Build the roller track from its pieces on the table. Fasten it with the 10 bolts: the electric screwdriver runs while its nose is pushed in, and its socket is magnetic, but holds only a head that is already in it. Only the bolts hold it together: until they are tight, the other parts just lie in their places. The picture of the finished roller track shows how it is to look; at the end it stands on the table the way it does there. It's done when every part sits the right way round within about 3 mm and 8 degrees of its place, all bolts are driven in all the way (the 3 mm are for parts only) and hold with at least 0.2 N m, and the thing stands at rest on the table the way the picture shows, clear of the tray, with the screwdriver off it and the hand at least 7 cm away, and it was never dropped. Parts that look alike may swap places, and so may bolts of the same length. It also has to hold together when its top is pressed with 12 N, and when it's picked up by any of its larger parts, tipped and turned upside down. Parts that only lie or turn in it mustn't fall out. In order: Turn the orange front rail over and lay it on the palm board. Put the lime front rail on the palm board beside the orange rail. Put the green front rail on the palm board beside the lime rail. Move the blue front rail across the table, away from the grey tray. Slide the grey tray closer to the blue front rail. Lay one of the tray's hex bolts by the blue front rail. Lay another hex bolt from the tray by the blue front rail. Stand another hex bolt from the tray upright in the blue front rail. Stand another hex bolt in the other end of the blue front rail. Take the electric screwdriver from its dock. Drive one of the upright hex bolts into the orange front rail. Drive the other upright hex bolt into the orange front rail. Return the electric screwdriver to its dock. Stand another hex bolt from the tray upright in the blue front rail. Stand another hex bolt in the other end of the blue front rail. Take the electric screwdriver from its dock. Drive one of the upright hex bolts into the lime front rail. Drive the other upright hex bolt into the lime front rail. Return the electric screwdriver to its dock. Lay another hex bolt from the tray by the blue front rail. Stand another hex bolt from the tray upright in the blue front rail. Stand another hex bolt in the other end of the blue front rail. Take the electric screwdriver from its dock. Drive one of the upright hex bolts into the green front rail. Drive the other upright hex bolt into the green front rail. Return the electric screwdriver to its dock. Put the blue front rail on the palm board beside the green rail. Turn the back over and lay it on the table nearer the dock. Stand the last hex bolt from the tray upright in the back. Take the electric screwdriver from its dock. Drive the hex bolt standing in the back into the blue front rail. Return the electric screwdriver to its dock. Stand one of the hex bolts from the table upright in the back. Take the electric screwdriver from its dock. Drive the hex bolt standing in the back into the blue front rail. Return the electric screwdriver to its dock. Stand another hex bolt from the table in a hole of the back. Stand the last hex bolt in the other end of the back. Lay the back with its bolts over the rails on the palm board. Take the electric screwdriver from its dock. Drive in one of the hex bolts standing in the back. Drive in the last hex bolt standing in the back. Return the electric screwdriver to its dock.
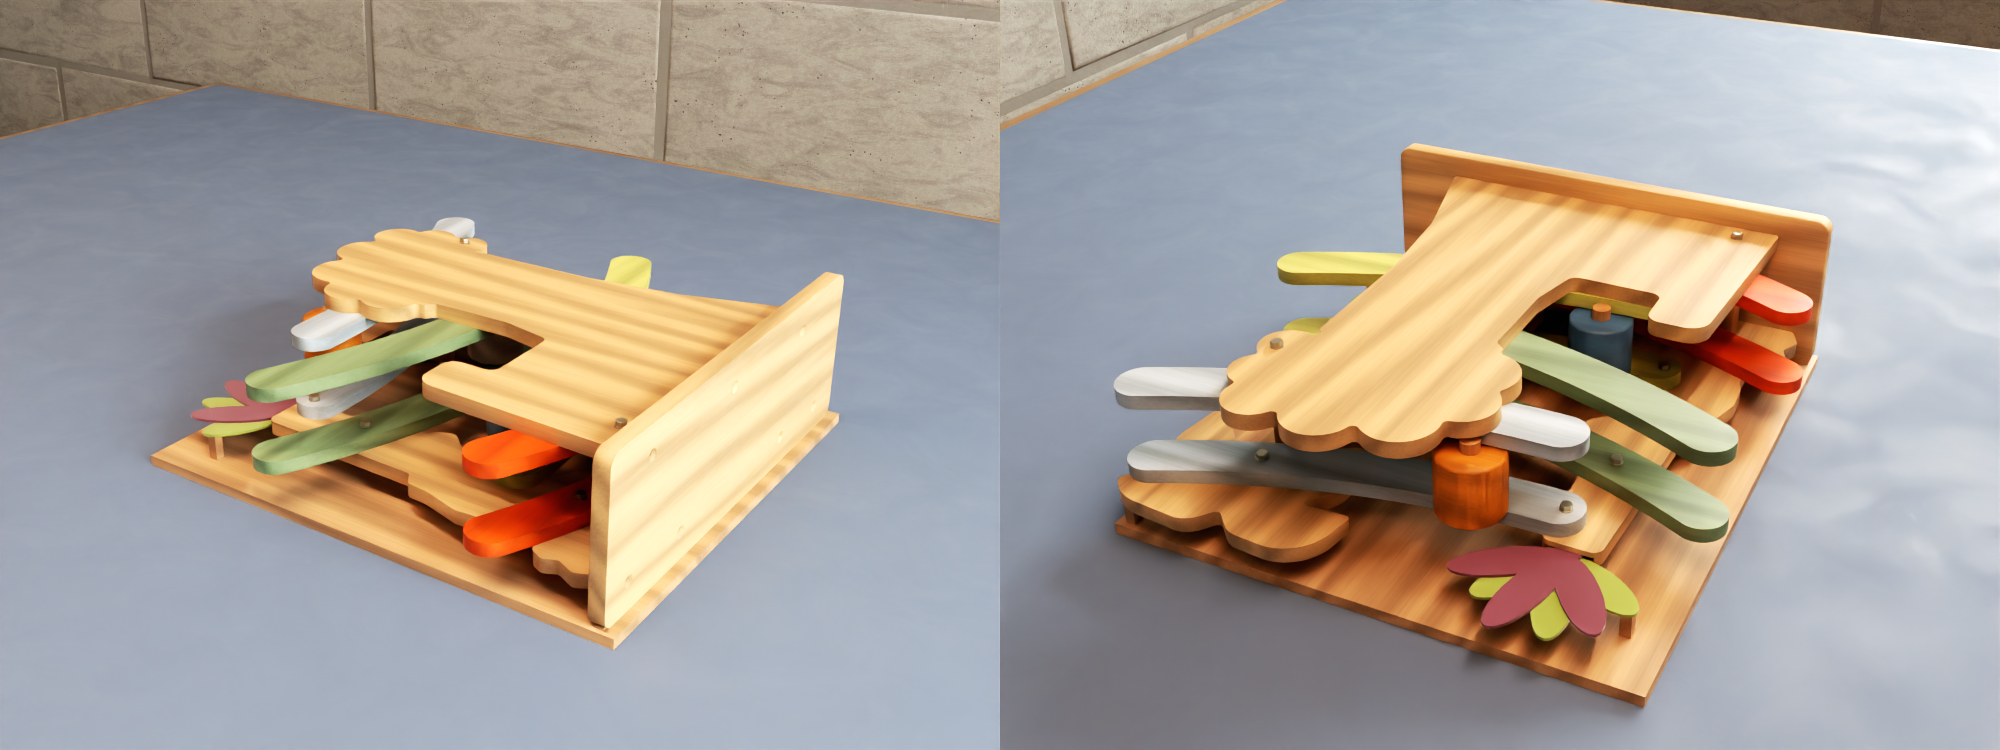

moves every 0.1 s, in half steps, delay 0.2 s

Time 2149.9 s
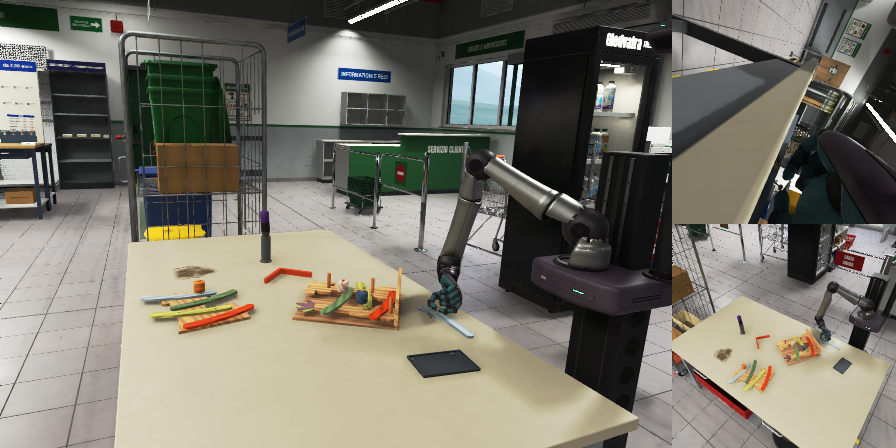C513 R579636581425537445560502420005t517533606i518561608m507544574r490540566l478539559e616527616

R507472504516500479500
R505484503
hold
R503498499501500498500
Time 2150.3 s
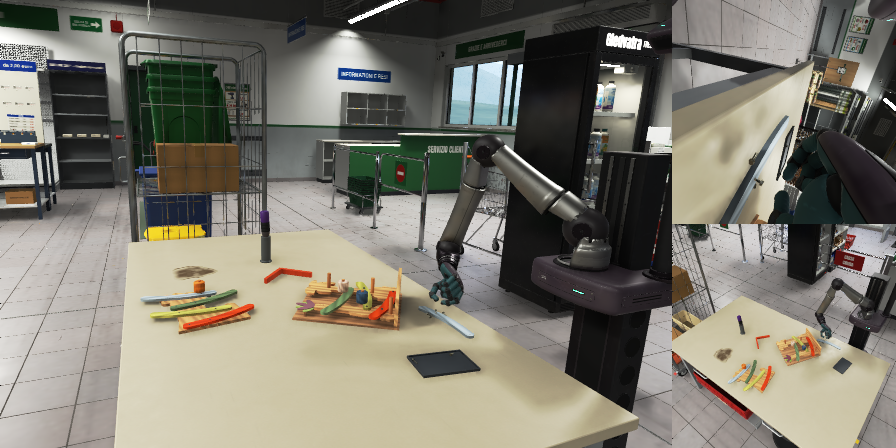C513 R580631582432553450560502420005t517533606i518561608m507544574r490540566l478539559e617517608

hold
hold
hold
hold
hold
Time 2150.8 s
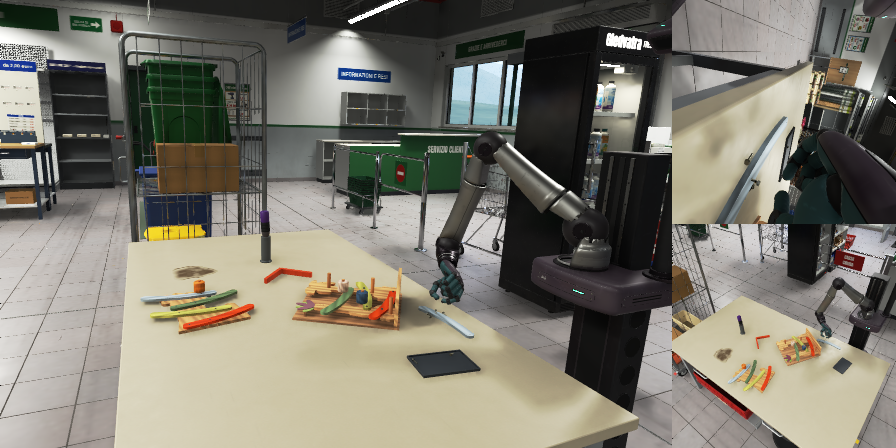C513 R580631582433554450560502420005t517533606i518561608m507544574r490540566l478539559e617517607

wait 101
R501496498
R501492496501500503500
R499486490500498507500
R498478482499496516500
R496474473498494525500
R494470465499492535500
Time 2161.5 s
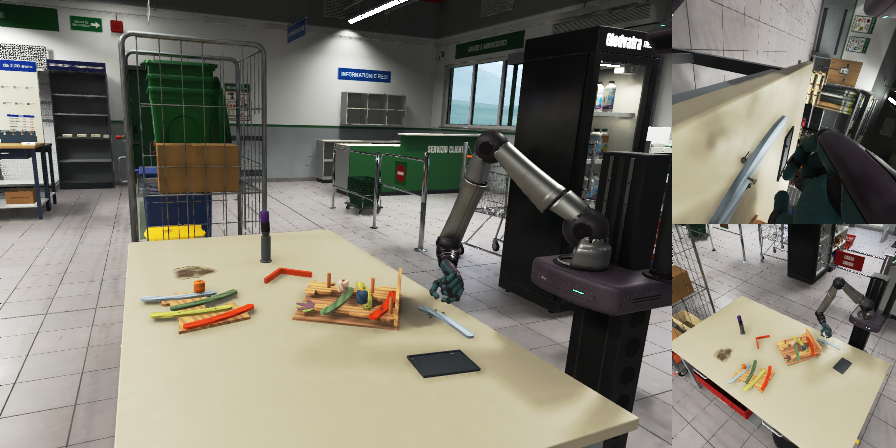C513 R580629580431552449561504421005t517533606i518561608m507544574r490540566l478539559e618516607

R495468461500492540500
R493468457501492546500
R492472454501492546500
R490476453503490547500
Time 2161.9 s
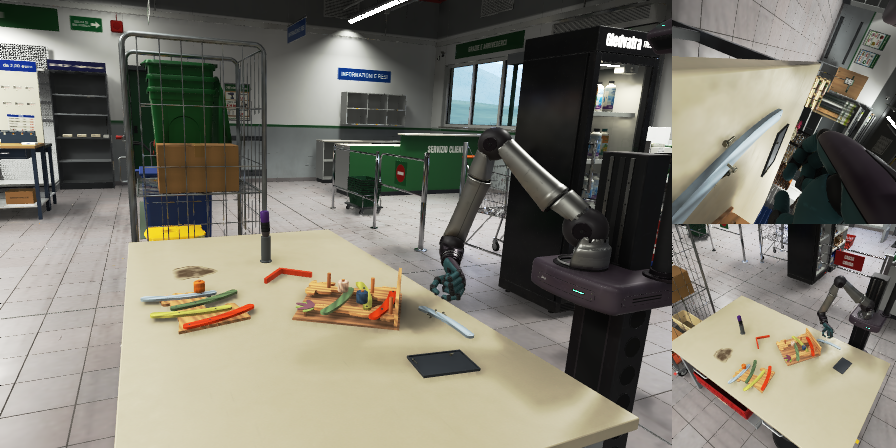C513 R578623574424535446562518424005t517533606i518561608m507544574r490540566l478539559e621513607

R488476453503490547500
R490478453504490545500
R490480450505490547500
R490482450506490545500
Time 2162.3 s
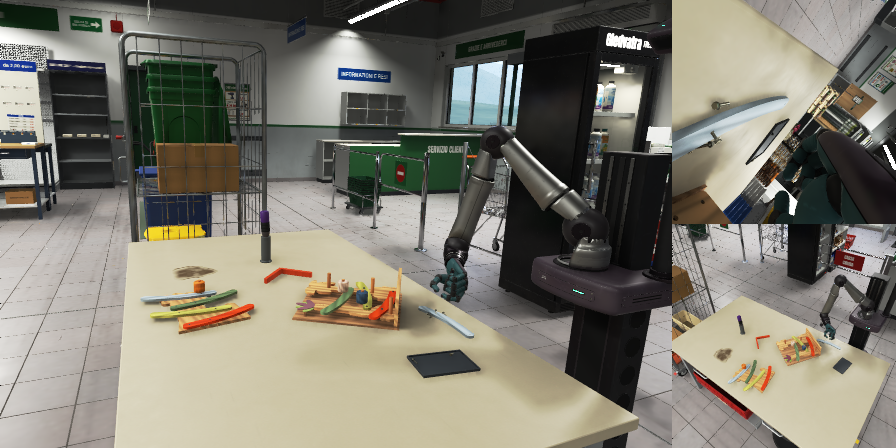C513 R576619566420514442559536428005t517533606i518561608m507544574r490540566l478539559e622513609

R487484451508490546500
R489486452508490546500
R490486453508490546500
R491486456509490544500
